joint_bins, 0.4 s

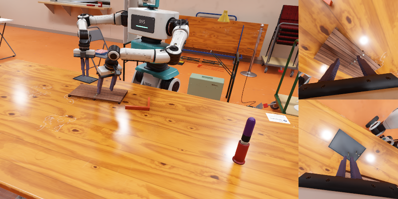R joints 82 48 -94 105 -99 78 -162, 457 -209 51, 5 4 -100, -64 77 0, 14. L joints 68 28 -73 77 -92 79 125, 520 69 51, -6 -37 -93, 99 -17 0, 71. Torso joints 322. Base. Camera 1262 975 570, -71 -55 -44, -64 77 7

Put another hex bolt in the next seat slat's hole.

121 139 123 136 121 119 108 22 128 128 128 128 128 128 128 141 128 128 128 128
